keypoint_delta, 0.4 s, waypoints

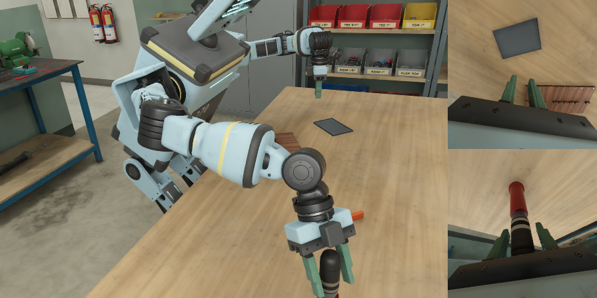R 155 522 455, 18 89 -42, 91 1 41, 54. L 338 510 1378, 0 100 0, -14 0 -99, 24. Base. Camera 674, -3 47 88, 100 7 0

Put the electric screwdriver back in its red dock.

R500489500493500497506500503 L500500500 B500500500
